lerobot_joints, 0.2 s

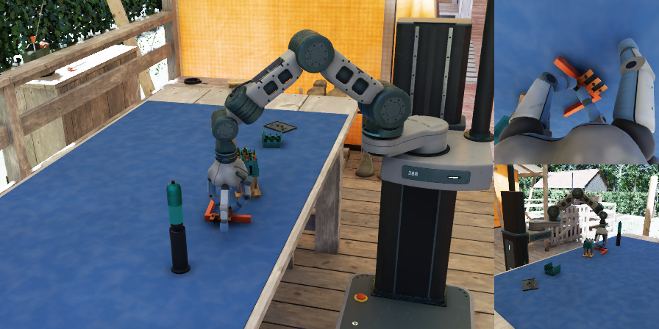R joints 40 19 45 90 11 47 13, 362 -499 48, -14 -3 -99, 16 -99 1, 7, tips 0 -13 156, 98 0 155, 0 13 157, -99 0 155. Torso joints 570. Base. Camera 1767 15 823, -87 -28 -40, -30 95 -3
{"j1.pos": 40.5, "j2.pos": 18.7, "j3.pos": 44.7, "j4.pos": 90.3, "j5.pos": 11.2, "j6.pos": 46.8, "j7.pos": 13.3, "grip.pos": 4, "thumb_x.pos": 0.0, "thumb_y.pos": -13.3, "thumb_z.pos": 156.3, "index_x.pos": 98.2, "index_y.pos": 0.0, "index_z.pos": 155.4, "middle_x.pos": 0.0, "middle_y.pos": 12.6, "middle_z.pos": 156.8, "ring_x.pos": -99.5, "ring_y.pos": 0.0, "ring_z.pos": 155.2, "t1.pos": 570.4, "forward.pos": 0.0, "left.pos": 0.0, "turn_left.pos": 0.0}

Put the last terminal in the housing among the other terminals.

{"j1.pos": 40.5, "j2.pos": 18.7, "j3.pos": 44.8, "j4.pos": 90.3, "j5.pos": 11.2, "j6.pos": 46.8, "j7.pos": 13.3, "grip.pos": 0, "thumb_x.pos": 0.0, "thumb_y.pos": -5.5, "thumb_z.pos": 152.5, "index_x.pos": 97.8, "index_y.pos": 0.0, "index_z.pos": 155.7, "middle_x.pos": 0.0, "middle_y.pos": 0.0, "middle_z.pos": 150.2, "ring_x.pos": -97.1, "ring_y.pos": 0.0, "ring_z.pos": 156.3, "t1.pos": 570.4, "forward.pos": -0.1, "left.pos": 0.0, "turn_left.pos": 0.0}
